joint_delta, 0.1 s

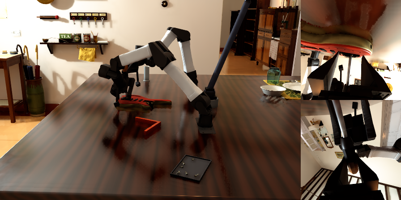R joints 17 13 128 -56 40 6, 464 -37 936, 39 92 5, -92 39 4, 27. L joints 24 46 66 59 42 -77, 466 12 797, -20 -72 -66, 96 -27 1, 66. Camera 263 1599 1262, 4 -96 -28, -100 -4 1

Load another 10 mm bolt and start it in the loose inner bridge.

R500500500500500500489 L500500500500500500501
